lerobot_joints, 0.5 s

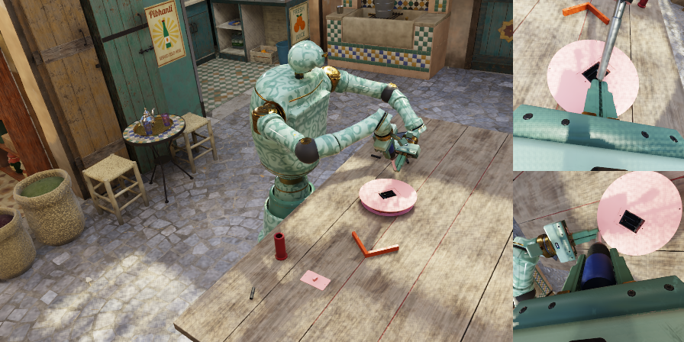R joints 99 27 -81 91 127 -86 87, 528 -15 250, 0 49 -87, 0 -87 -49, 37. L joints 75 42 -80 90 134 -56 130, 527 71 119, 1 -82 -58, -100 -1 0, 2. Torso joints 273. Base. Camera 1156 -1445 1173, -59 61 -54, 76 64 -11
{"right_j1.pos": 98.7, "right_j2.pos": 27.2, "right_j3.pos": -80.6, "right_j4.pos": 90.7, "right_j5.pos": 127.4, "right_j6.pos": -86.2, "right_j7.pos": 87.2, "right_grip.pos": 34, "left_j1.pos": 74.5, "left_j2.pos": 42.4, "left_j3.pos": -80.1, "left_j4.pos": 90.0, "left_j5.pos": 134.1, "left_j6.pos": -55.6, "left_j7.pos": 129.8, "left_grip.pos": 2, "t1.pos": 273.2, "forward.pos": 0.0, "left.pos": 0.0, "turn_left.pos": 0.0}

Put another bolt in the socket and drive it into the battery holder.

{"right_j1.pos": 98.6, "right_j2.pos": 26.7, "right_j3.pos": -80.9, "right_j4.pos": 91.2, "right_j5.pos": 126.5, "right_j6.pos": -85.6, "right_j7.pos": 87.9, "right_grip.pos": 19, "left_j1.pos": 74.4, "left_j2.pos": 42.4, "left_j3.pos": -79.9, "left_j4.pos": 90.1, "left_j5.pos": 134.4, "left_j6.pos": -55.5, "left_j7.pos": 129.6, "left_grip.pos": 0, "t1.pos": 273.3, "forward.pos": 0.0, "left.pos": 0.1, "turn_left.pos": 0.0}
